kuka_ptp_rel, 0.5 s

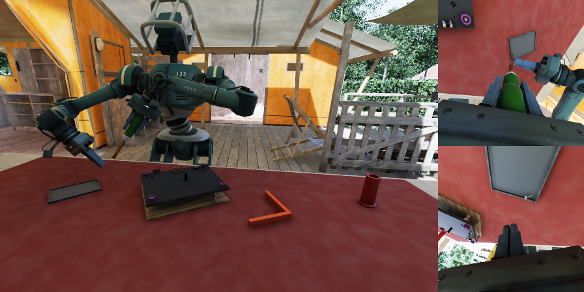R joints 53 51 -60 96 103 -82 59, 423 -169 76, -23 56 -80, -44 -79 -43, 2. L joints 78 27 -75 120 73 -70 112, 382 -55 201, 19 -54 -82, 28 -77 58, 34. Torso joints 342. Base. Camera 1069 346 370, -95 -11 -30, -12 99 2

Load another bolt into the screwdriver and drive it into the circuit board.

R: PTP_REL {A1 -1.65, A2 1.12, A3 -0.36, A4 1.91, A5 5.49, A6 3.94, A7 36.50}
R: GRIP(0.0)
L: GRIP(0.0)
